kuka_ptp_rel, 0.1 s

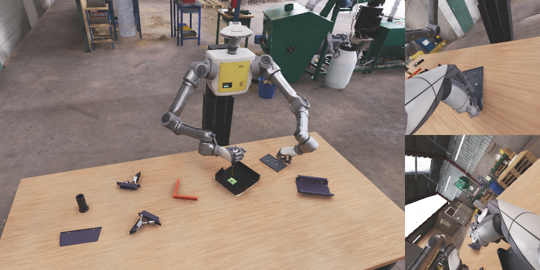R joints 21 41 -23 102 114 -22 26, 661 -127 969, 1 100 4, 100 -1 3, 0, tips 22 61 117, 21 38 77, 6 37 76, -10 33 70. L joints 54 31 -48 66 95 -96 -91, 627 175 789, -7 6 -100, 65 76 0, 2, tips 17 -37 122, 19 -65 124, 7 -46 80, -11 -44 71. Torso joints 731. Base. Camera 1674 -729 1892, -77 26 -58, 29 95 4

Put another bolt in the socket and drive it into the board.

L: PTP_REL {A1 -0.18, A2 -0.19, A3 -0.07, A4 -0.37, A5 -0.22, A6 0.19, A7 -0.37}
